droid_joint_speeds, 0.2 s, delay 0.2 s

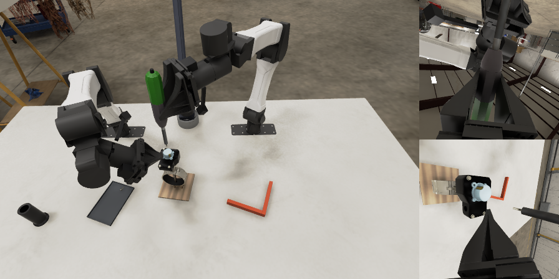R joints 22 34 48 88 44 13, 373 -34 225, -17 70 -69, -16 67 72, 0. L joints 37 -13 95 16 71 0, 362 -1 377, 54 -83 -13, 83 55 -4, 30. Camera 752 130 717, -66 -3 -75, 0 100 -3

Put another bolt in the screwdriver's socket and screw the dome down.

[0.00, -0.05, 0.04, -0.06, 0.00, -0.03, 1.00, -0.03, 0.00, 0.26, -0.15, 0.00, 0.11, 0.73]
